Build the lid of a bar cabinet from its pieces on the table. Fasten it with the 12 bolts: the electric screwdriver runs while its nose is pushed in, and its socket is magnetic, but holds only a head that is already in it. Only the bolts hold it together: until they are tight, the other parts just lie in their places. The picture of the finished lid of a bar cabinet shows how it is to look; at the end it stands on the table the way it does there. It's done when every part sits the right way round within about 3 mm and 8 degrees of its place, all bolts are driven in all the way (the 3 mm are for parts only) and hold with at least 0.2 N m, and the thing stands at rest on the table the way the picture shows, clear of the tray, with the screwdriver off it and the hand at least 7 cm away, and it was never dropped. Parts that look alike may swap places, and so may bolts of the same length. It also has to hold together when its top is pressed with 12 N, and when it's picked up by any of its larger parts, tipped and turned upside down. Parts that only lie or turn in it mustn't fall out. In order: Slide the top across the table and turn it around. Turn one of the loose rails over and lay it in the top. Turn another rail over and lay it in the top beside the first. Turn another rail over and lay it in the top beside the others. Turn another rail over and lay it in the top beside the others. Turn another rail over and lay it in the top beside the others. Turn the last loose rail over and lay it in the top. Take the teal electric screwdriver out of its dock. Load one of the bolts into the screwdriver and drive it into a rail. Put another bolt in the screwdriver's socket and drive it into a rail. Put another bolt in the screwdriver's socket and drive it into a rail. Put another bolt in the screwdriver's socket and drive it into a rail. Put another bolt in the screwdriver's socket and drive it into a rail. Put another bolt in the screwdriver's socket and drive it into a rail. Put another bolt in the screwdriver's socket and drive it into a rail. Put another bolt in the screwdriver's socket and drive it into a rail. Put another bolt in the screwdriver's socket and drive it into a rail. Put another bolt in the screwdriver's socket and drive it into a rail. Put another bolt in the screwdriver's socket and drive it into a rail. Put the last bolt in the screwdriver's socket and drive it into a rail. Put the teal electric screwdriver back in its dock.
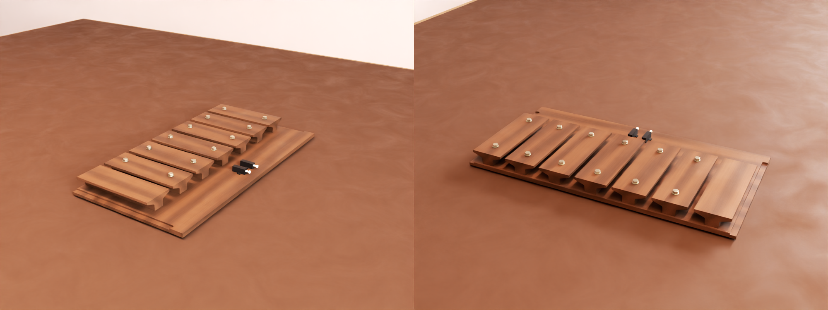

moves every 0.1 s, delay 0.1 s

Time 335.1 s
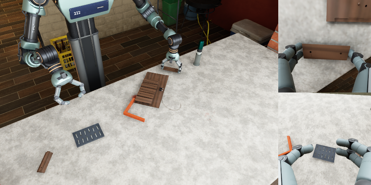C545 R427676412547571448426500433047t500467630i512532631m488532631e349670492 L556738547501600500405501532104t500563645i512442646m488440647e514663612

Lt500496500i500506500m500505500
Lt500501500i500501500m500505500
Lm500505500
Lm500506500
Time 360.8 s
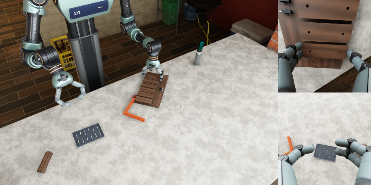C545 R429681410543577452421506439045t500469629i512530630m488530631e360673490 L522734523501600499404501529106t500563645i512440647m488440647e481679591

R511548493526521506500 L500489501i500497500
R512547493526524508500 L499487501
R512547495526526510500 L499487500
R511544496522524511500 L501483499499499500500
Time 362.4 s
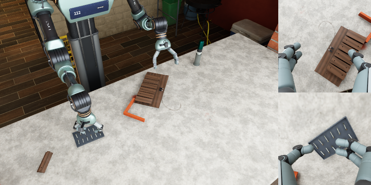C545 R437726405500600500401500511045t500468629i512531631m488531631e398661473 L541689499521582447404508474112t500566645i512436647m488437647e508670600

L516473482485492501500
L512479487490494501500
L508485491494497500500
L505491495497499500500
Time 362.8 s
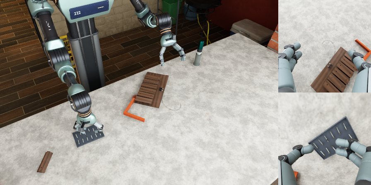C545 R437726405500600500401500511045t500468629i512531631m488531631e397661473 L548678491526572435407500462112t500566645i512436647m488437647e513668599

hold
hold
hold
hold
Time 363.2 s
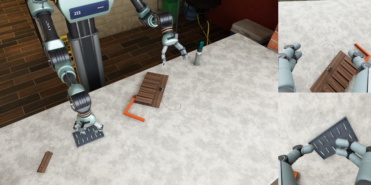C545 R437726405500600500401500511045t500468629i512531631m488531631e397661473 L549677490526571434407499462112t500566645i512436647m488437647e514668599

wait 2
B500496500
B500485500
B500471500
B500458500
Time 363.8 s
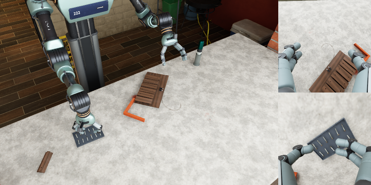C545 R434725402499600500401499511045t500468629i512531631m488531631e393661470 L546678488526571434407499462112t500566645i512436647m488437647e509668596

B500447499
B500438499
R498500500500500500500 B500434500
R499499501 B500435500
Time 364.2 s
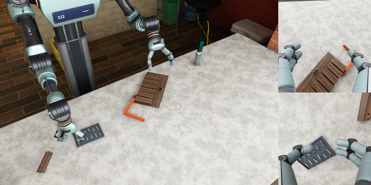C545 R415726391500600500401500511045t500468629i512531631m488531631e378661461 L526677476526571434407500462112t500566645i512436647m488437647e494668586

B500438499
B500444499
B500451500
B500463500
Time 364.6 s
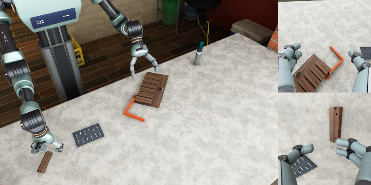C545 R393726377500600500401500511045t500468629i512531631m488531631e356661448 L505677463526571434407500462112t500566645i512436647m488437647e473668573

B500476500
L503500503
hold
hold
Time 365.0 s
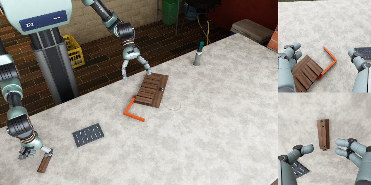C545 R386726373500600500401500511045t500468629i512531631m488531631e346661442 L497677458527571434407500462112t500566645i512436647m488437647e463668567

hold
hold
hold
hold
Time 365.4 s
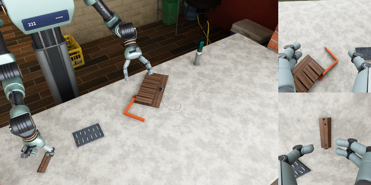C545 R386726373500600500401500511045t500468629i512531631m488531631e347661442 L498677458526571434407500462112t500566645i512436647m488437647e463668567

hold
hold
R500499501
hold
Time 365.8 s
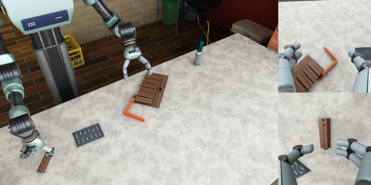C545 R386726373500600500401500511045t500468629i512531631m488531631e347661442 L498677458526571434407500462112t500566645i512436647m488437647e463668567

hold
hold
hold
hold
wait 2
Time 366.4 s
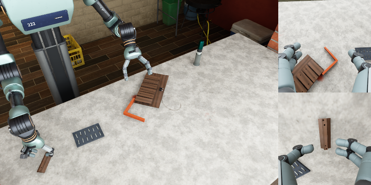C545 R386726373500600500401500511045t500468629i512531631m488531631e347661442 L498677458526571434407500462112t500566645i512436647m488437647e463668567

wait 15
R499501501
R499505501
R499510501
R498515500
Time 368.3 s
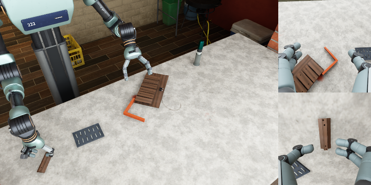C545 R386727373500600500401500511045t500468629i512531631m488531631e347660442 L498677458526571434407500462112t500566645i512436647m488437647e463668567

R498520500
R497522499
R498520500
R498516501
